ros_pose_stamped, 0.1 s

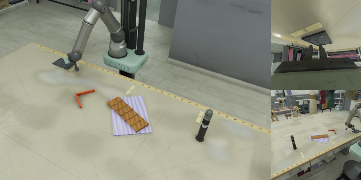R 367 -241 50, -33 -69 -64, 91 -43 0, 22. Base. Camera 1449 851 1030, -69 -33 -65, -47 88 5
pose: {position: {x: 0.3671, y: -0.2412, z: 0.0500}, orientation: {x: 0.764, y: 0.487, z: -0.358, w: 0.225}}
gripper: {position: 0.0215}
base: {forward: 0.0000, left: 0.0000, turn_left: 0.000}

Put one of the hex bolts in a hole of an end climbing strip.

pose: {position: {x: 0.3670, y: -0.2419, z: 0.0480}, orientation: {x: 0.764, y: 0.487, z: -0.358, w: 0.225}}
gripper: {position: 0.0115}
